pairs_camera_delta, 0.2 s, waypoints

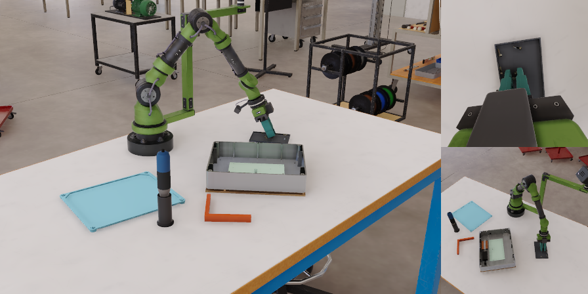R 196 -55 2142, 42 86 28, -17 38 -91, 13. Camera 803, 0 -92 -39

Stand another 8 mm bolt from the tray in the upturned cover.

position x=+0 y=+2 z=+0 rotation rx=-0.2 ry=+0.0 rz=+0.2 grip=-3
